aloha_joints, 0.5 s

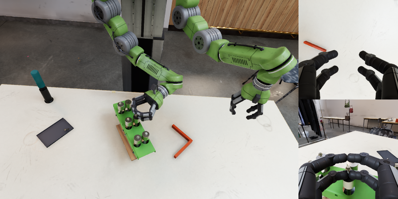R joints -56 13 16 53 61 122 -32, 507 -3 960, 69 -69 -20, -71 -71 0, 0, tips 18 -8 129, 18 5 129, -18 8 129, -18 -8 129. L joints 30 7 59 48 62 -150 -79, 499 442 1019, 0 0 -100, 35 94 0, 42, tips 18 29 147, 18 -29 147, -18 -29 146, -18 29 147. Torso joints 800. Base. Camera 970 25 1591, -66 4 -75, -2 100 7
[0.528, 0.114, 1.032, 0.838, 1.074, -2.611, -1.382, 0.33, 0.018, 0.029, 0.147, 0.018, -0.029, 0.147, -0.018, -0.029, 0.146, -0.018, 0.029, 0.147, -0.971, 0.219, 0.280, 0.926, 1.062, 2.135, -0.557, 0.00, 0.018, -0.008, 0.129, 0.018, 0.005, 0.129, -0.018, 0.008, 0.129, -0.018, -0.008, 0.129, 0.800, 0.000, 0.000, 0.000]

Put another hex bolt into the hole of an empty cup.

[0.528, 0.114, 1.032, 0.839, 1.074, -2.611, -1.382, 0.33, 0.018, 0.028, 0.147, 0.018, -0.029, 0.147, -0.018, -0.029, 0.146, -0.018, 0.030, 0.147, -0.971, 0.222, 0.277, 0.922, 1.059, 2.135, -0.551, 0.14, 0.018, -0.017, 0.130, 0.018, 0.017, 0.130, -0.018, 0.020, 0.131, -0.018, -0.021, 0.131, 0.800, 0.000, 0.000, 0.000]
